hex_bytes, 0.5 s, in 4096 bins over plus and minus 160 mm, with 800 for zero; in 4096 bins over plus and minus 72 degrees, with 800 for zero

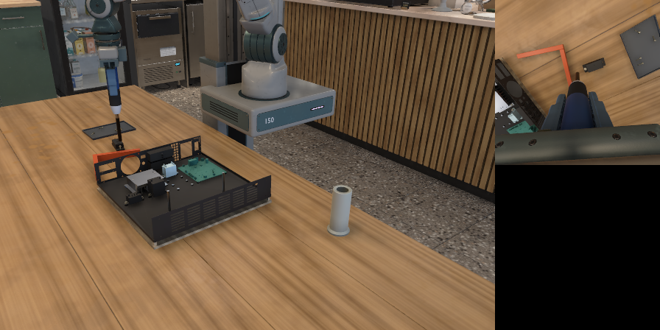R -370 347 1207, 0 100 0, -23 0 97, 32. Base. Camera 1304, 0 43 90, 100 0 0

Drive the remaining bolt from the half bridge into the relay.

7ED82E823800800800CBF800800800
